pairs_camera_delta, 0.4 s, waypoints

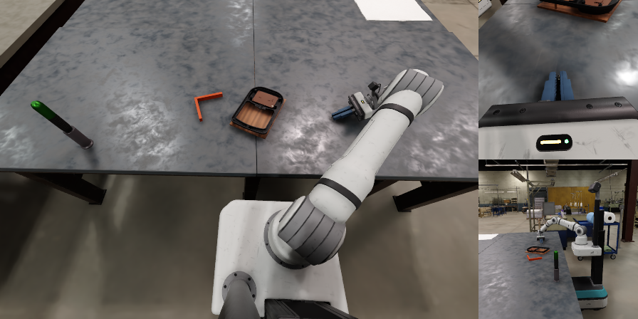R 420 -190 833, -87 34 35, -15 -87 47, 6. Base. Camera 658, 0 -48 -88

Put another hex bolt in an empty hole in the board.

position x=-15 y=-19 z=-29 rotation rx=+3.5 ry=-0.1 rz=-2.2 grip=-6 | base forward=+0 left=+0 turn_left=+0.0
